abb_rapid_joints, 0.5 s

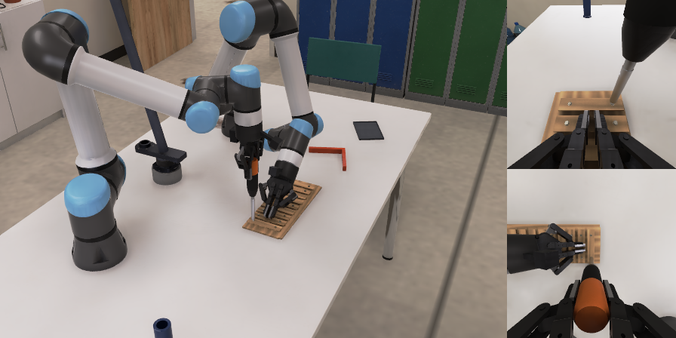R joints 26 -5 118 114 91 27, 388 -114 201, 4 0 -100, -2 -100 0, 32. L joints 23 33 126 183 44 122, 427 -70 40, -2 -77 -64, -100 3 0, 8. Camera 1015 -1300 1013, -40 76 -52, 89 45 -2
T_ROB_R: MoveAbsJ [26.1,-5.4,117.7,113.7,90.8,27.3], vmax, fine, tool0;
T_ROB_R: g_MoveTo 32.4;
T_ROB_L: MoveAbsJ [23.1,33.0,126.3,183.2,44.4,121.8], vmax, fine, tool0;
T_ROB_L: g_MoveTo 8.2;

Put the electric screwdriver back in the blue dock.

T_ROB_R: MoveAbsJ [16.3,-12.8,119.0,107.5,90.8,25.3], vmax, fine, tool0;
T_ROB_R: g_MoveTo 14.7;
T_ROB_L: MoveAbsJ [23.2,32.5,126.2,182.2,45.0,121.7], vmax, fine, tool0;
T_ROB_L: g_MoveTo 9.0;
